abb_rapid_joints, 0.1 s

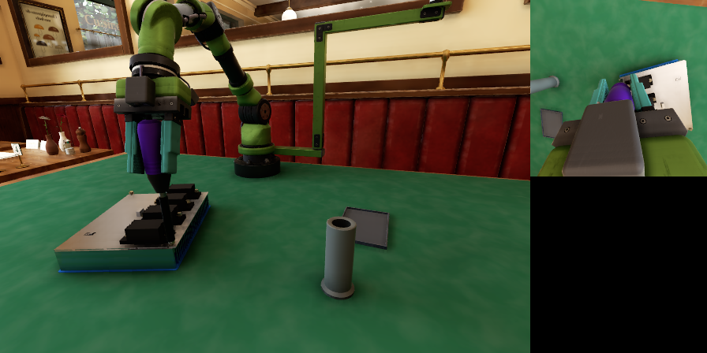R joints 12 36 34 77 -38 60 -9, 562 107 185, 35 11 -93, 29 -96 0, 41. Camera 831 410 283, -86 -40 -31, -40 91 -4
MoveAbsJ [11.7,36.2,33.5,76.5,-38.2,60.2,-9.4], vmax, fine, tool0;
g_MoveTo 40.8;

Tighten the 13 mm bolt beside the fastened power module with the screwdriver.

MoveAbsJ [11.7,36.7,33.2,78.0,-38.2,57.7,-8.0], vmax, fine, tool0;
g_MoveTo 1.2;
